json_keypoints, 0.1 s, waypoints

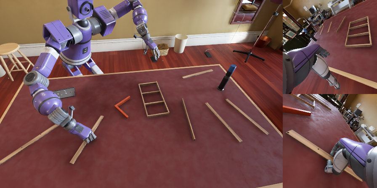R 596 -465 -5, 1 -1 -100, 95 31 1, 8, tips 17 31 106, 18 64 107, 6 43 74, -10 40 66. L 509 278 143, -1 0 -100, -100 1 1, 96, tips 15 12 123, 21 -106 124, 4 -106 125, -13 -107 122. Base. Camera 1064 -596 789, -40 55 -73, 80 60 2
{"right": {"points": [595.2, -464.1, 115.5, 582.8, -469.1, -4.6, 609.5, -460.5, -4.4], "thumb": [17.4, 30.7, 106.3], "index": [17.6, 63.9, 107.4], "middle": [6.4, 43.5, 74.1], "ring": [-9.8, 40.4, 66.3]}, "left": {"points": [510.2, 278.0, 263.1, 451.2, 278.7, 143.6, 567.2, 277.9, 142.7], "thumb": [15.0, 12.1, 123.1], "index": [21.1, -105.7, 124.2], "middle": [4.0, -106.2, 125.3], "ring": [-12.5, -106.9, 121.6]}, "base": [0.0, 0.0, 0.000]}

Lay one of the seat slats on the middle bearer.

{"right": {"points": [594.1, -464.8, 111.5, 584.8, -468.2, -8.5, 603.9, -462.3, -8.5], "thumb": [17.9, 36.9, 102.8], "index": [19.2, 55.2, 103.9], "middle": [6.4, 43.5, 71.6], "ring": [-9.8, 40.4, 63.8]}, "left": {"points": [509.7, 278.1, 263.6, 451.8, 277.9, 143.6, 567.8, 278.2, 143.7], "thumb": [15.0, 12.0, 123.1]}, "base": [0.2, -0.2, 0.000]}
